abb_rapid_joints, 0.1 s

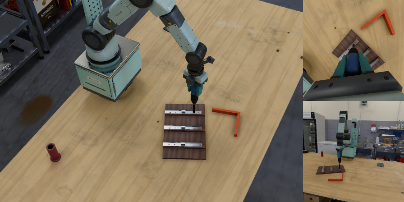R joints -4 35 3 112 -3 33 109, 442 23 179, 0 0 -100, 99 -17 -1, 36. Camera 917 -1001 1465, -37 53 -77, 86 51 -6
MoveAbsJ [-4.2,35.4,3.1,112.4,-2.9,32.6,108.9], vmax, fine, tool0;
g_MoveTo 35.8;

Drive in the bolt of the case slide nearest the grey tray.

MoveAbsJ [-4.2,35.8,3.1,112.5,-2.9,32.0,108.9], vmax, fine, tool0;
g_MoveTo 0.3;
